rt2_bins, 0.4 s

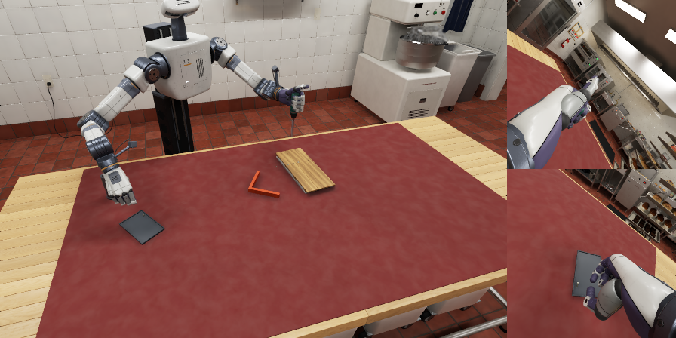R 465 -624 75, 0 19 -98, 93 -35 -7, 1, tips 17 35 106, 19 59 108, 7 44 74, -10 41 66, -22 39 59. L 745 -19 331, 54 -84 5, -84 -54 -6, 0, tips 66 -95 79, 22 -45 77, 5 -42 76, -11 -39 75, -29 -45 76. Base. Camera 1339 -982 833, -52 62 -59, 77 64 0

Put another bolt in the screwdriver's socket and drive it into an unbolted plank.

0 128 128 128 128 128 128 251 128 128 128 128 128 128 128 128 128 128 128 128 128 128 128 128 128 128 128 128 128 255 128 128 128 128 128 128 128 128 128 128 128 128 128 128 128 143 150 112
